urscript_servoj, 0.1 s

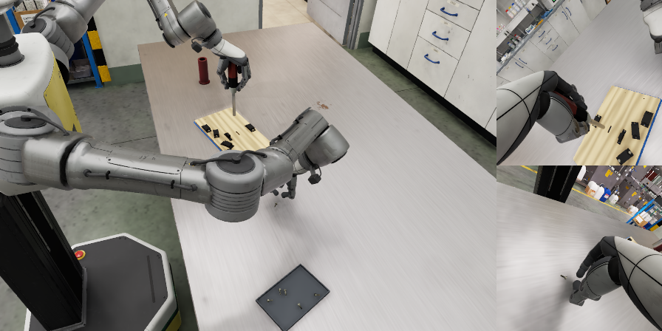R joints 76 45 -78 74 126 -85 -98, 632 -189 24, -2 -2 -100, -73 68 0, 0, tips 18 39 122, 19 63 124, 6 47 80, -11 44 71. L joints 105 68 -105 132 59 -56 83, 594 146 202, -3 4 -100, -96 26 4, 19, tips 15 -30 134, 26 -66 135, 7 -66 135, -11 -47 60. Torso joints 619. Base. Camera 327 -848 794, 22 70 -67, 95 -30 0
servoj([1.3242, 0.7901, -1.3679, 1.2922, 2.1968, -1.4775, -1.7135]) # right
rq_move(255) # right
set_thumb([0.018, 0.039, 0.122]) # right
set_index([0.019, 0.063, 0.124]) # right
set_middle([0.006, 0.047, 0.080]) # right
set_ring([-0.011, 0.044, 0.071]) # right
servoj([1.8326, 1.1838, -1.8321, 2.2996, 1.0271, -0.9718, 1.4494]) # left
rq_move(207) # left
set_thumb([0.015, -0.030, 0.134]) # left
set_index([0.026, -0.066, 0.135]) # left
set_middle([0.007, -0.066, 0.135]) # left
set_ring([-0.011, -0.047, 0.060]) # left
set_torso([0.619])
set_base([0.000, 0.000, 0.0000])

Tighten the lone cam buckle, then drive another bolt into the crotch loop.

servoj([1.3179, 0.8022, -1.3688, 1.3106, 2.1948, -1.4704, -1.7119]) # right
set_thumb([0.018, 0.039, 0.123]) # right
set_index([0.019, 0.062, 0.124]) # right
set_middle([0.006, 0.047, 0.079]) # right
servoj([1.8343, 1.1841, -1.8315, 2.3001, 1.0292, -0.9724, 1.4487]) # left
rq_move(243) # left
set_thumb([0.010, -0.060, 0.123]) # left
set_index([0.023, -0.051, 0.129]) # left
set_middle([0.006, -0.054, 0.129]) # left
